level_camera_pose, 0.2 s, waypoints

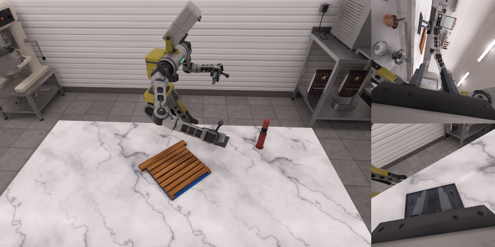R 193 954 999, 35 60 72, 90 0 -44, 26. L 200 847 1478, -32 -1 -95, 0 -100 1, 40. Base. Camera 987, -1 65 76, 100 1 0
R548738500535560572590500456026 L550712620468499405500400501040 B500500500

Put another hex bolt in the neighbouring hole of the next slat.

R548740500537560571588500453018
